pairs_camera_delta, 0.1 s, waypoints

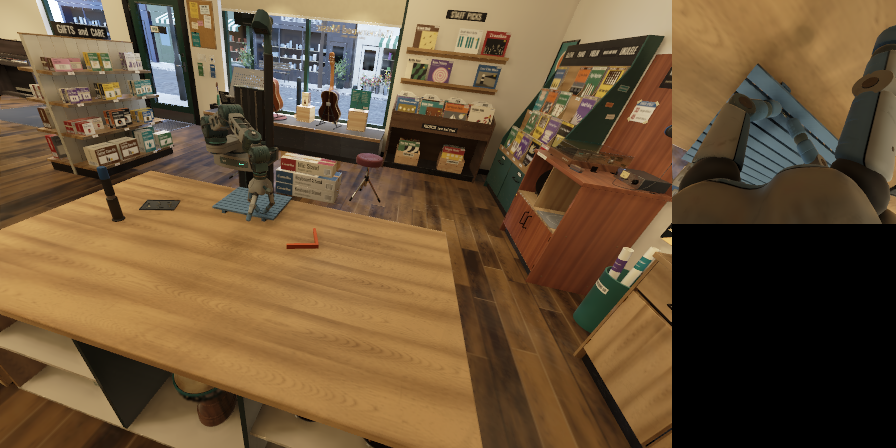R -349 -69 1312, -10 85 51, -97 -20 14, 17, tips 0 -18 157, 124 0 138, 0 18 158, -124 0 138. Base. Camera 695, 10 -85 -51

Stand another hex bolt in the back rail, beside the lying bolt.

position x=+7 y=-16 z=+2 rotation rx=+0.0 ry=-0.6 rz=-0.2 grip=-1 thumb thumb_x=+0 thumb_y=+0 thumb_z=+0 index index_x=+1 index_y=+0 index_z=+0 middle middle_x=+0 middle_y=+0 middle_z=+0 ring ring_x=+0 ring_y=+0 ring_z=+0
